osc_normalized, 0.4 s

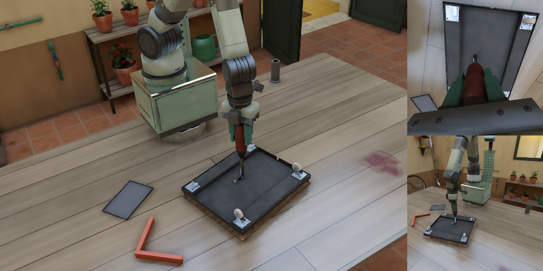R 402 26 180, 0 0 -100, 87 50 0, 35. Camera 1191 -469 869, -73 35 -58, 48 87 -9

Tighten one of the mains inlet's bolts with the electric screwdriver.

[0.001, -0.001, -0.009, 0.000, 0.000, 0.000, 0.99]
